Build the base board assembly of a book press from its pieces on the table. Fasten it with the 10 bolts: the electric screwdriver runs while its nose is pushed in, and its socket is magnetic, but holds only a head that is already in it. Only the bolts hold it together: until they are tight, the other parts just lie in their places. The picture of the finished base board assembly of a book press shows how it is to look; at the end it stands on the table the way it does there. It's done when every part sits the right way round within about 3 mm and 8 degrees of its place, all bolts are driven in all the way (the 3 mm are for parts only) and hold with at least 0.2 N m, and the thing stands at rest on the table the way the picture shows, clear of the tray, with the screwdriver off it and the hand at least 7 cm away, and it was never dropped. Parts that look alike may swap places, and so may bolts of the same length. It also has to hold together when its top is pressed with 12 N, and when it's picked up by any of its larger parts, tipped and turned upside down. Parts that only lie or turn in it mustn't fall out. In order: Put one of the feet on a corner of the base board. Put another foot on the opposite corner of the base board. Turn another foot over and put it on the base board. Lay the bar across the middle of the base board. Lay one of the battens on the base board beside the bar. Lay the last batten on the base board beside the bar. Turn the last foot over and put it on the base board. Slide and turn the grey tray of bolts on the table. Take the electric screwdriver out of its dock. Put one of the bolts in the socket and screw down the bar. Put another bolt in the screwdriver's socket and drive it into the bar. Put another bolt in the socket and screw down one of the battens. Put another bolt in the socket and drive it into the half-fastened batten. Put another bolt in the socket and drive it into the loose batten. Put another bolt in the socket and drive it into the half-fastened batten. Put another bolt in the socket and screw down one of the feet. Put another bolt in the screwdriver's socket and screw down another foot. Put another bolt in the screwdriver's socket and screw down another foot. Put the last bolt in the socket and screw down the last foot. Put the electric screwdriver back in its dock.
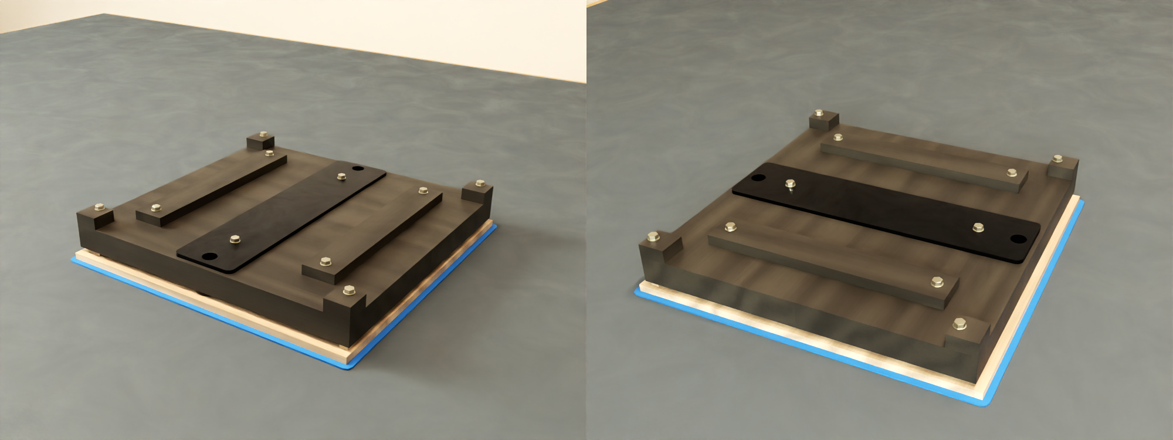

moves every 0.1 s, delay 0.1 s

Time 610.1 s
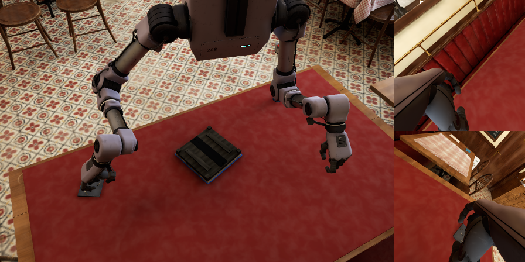C550 R411751392516598509404518477024t515519608i523573609m505543574r489540566l473538559e411702475 L615734405499600500481500598015t515475608i523432609m505457574r489460566l473463559e590725495

R472534513498512505500
R470536513498513506500
R470537513497514506500
R470536513497514506500
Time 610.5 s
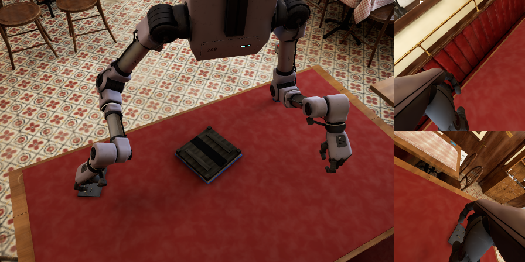C550 R398766397510599504401510495024t515519608i523573609m505543574r489540566l473538559e413704479 L615734405499600500481500598015t515475608i523432609m505457574r489460566l473463559e590725495

R470537514498514507500
R472538513498514507500
R480537509498510505500
R487536505498506503500
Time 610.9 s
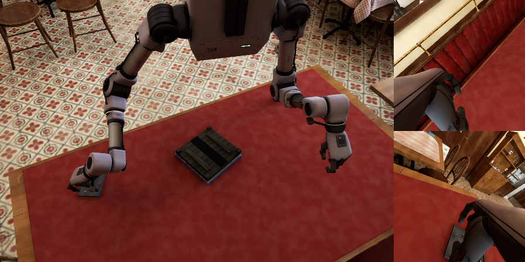C550 R385782403502600500401502515024t515519608i523573609m505543574r489540566l473538559e419709478 L615734405499600500481500598015t515475608i523432609m505457574r489460566l473463559e590725495

R493529502
R498521500
R501510499
R501504499
